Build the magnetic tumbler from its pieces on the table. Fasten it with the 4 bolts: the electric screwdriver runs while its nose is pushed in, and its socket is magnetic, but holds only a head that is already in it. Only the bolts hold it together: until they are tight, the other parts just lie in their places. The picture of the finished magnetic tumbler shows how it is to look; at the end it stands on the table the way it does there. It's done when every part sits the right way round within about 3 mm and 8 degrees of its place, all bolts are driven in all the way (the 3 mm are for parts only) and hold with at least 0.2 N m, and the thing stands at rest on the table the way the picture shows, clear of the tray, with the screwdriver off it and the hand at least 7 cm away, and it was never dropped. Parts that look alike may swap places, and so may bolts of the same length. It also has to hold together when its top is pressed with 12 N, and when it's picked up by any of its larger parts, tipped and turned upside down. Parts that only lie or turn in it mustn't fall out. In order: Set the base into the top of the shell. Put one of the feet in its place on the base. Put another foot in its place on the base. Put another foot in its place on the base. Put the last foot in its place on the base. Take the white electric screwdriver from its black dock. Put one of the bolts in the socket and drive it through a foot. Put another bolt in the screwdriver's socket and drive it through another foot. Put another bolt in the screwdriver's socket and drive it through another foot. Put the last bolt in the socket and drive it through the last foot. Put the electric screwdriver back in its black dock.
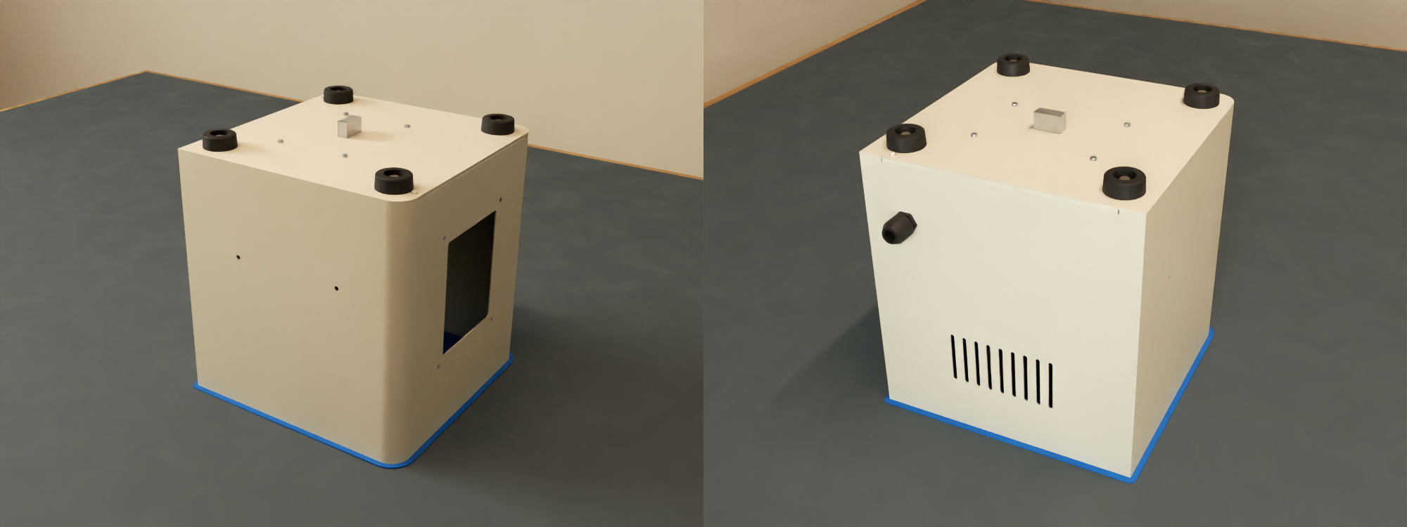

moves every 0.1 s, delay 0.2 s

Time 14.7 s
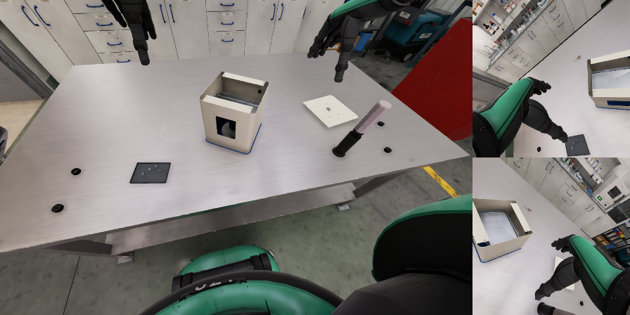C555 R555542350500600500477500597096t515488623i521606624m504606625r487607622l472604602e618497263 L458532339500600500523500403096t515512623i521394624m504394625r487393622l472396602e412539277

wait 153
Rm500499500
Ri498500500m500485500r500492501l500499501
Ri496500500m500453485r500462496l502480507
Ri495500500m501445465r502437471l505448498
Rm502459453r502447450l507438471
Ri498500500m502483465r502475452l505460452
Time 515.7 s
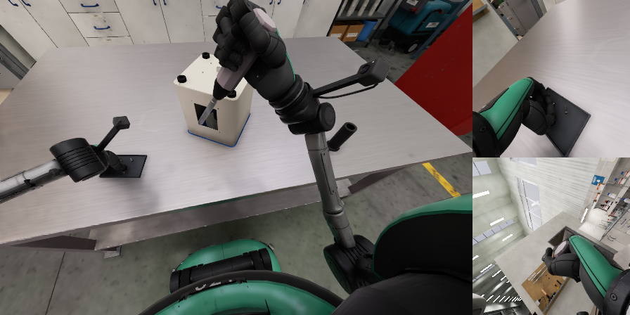C557 R496514303425454453471459586000t536565602i520536571m505535571r491530569l479528567e571599248 L416610310508598517589500454000t518459605i519446607m507456568r490459560l479460555e380549225

Lm500500497l500500498
Lm500500497r500499498l500499498
Lm500499498r500499498
L500500500i501504498l500499499
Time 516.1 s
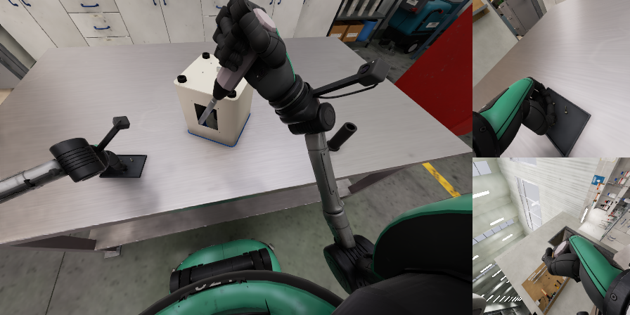C557 R496514303425454453471459586000t536565602i520536571m505535571r491530569l479528567e571599248 L416610310508598517589500454000t518459605i519446607m507456564r490458557l478459552e380549225

L500497499t500497499
Rm500506482 L500494499
L500492500
L500491500i500504498
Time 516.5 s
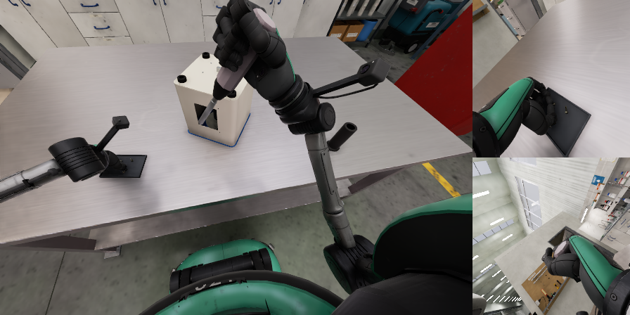C557 R496514303425454453471459586000t536565602i520536571m506535571r491530569l479528567e572599248 L416608309508598517589500454000t518459605i520446607m507455563r490458556l478458551e380548225

Rr498509477 L500491500
hold
L501498500
hold
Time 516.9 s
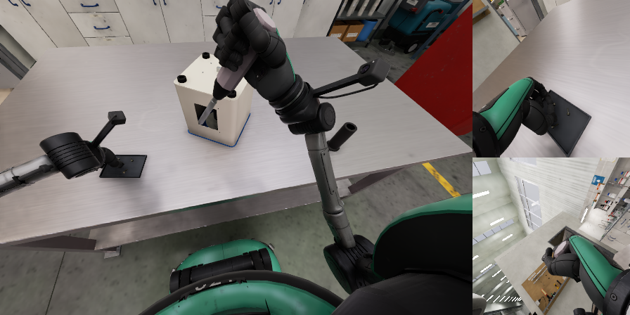C557 R496514303425454453471459586000t536565602i520536571m506535571r491530569l479528567e572599248 L416605310508598517589500454000t518459605i519446607m507455563r490458556l478458551e379547225

hold
Li501503498
Lr499499500
hold
hold
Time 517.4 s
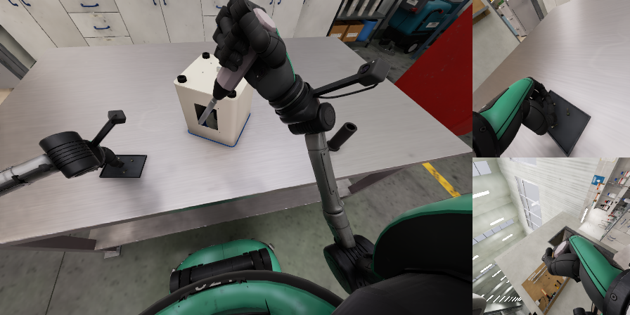C557 R496514303425454453471459586000t536565602i520536571m506535571r491530569l479528567e572599248 L416605310508598517589500454000t518459605i519446607m507455563r490457556l478458551e379547225

Ri500506481m499507482
hold
hold
Lt501497499
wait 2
L500499499
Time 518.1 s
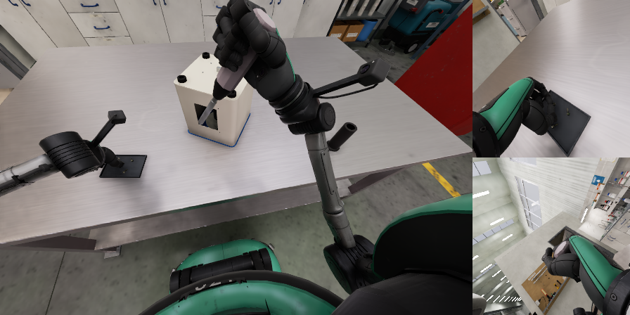C557 R496514303425454453471459586000t536565602i520536571m505535571r491530569l479528567e572599248 L416605310508598517589500454000t518459605i519446607m507455563r490457556l478458551e379547225

L500497499501502499500
L500495498502504497500
L502493497503506496500
L503491496503509495500
